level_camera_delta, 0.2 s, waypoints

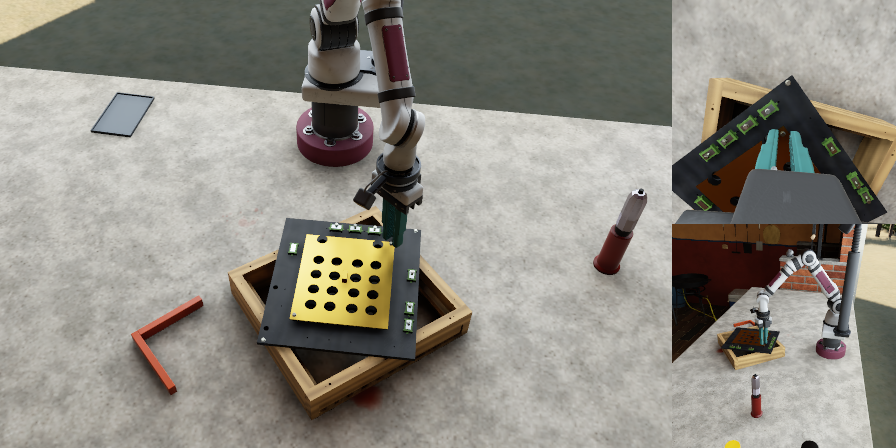R 100 864 772, 1 100 1, 66 0 -75, 13. Camera 966, 0 73 68, 100 0 0

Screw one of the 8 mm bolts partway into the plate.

R499505501
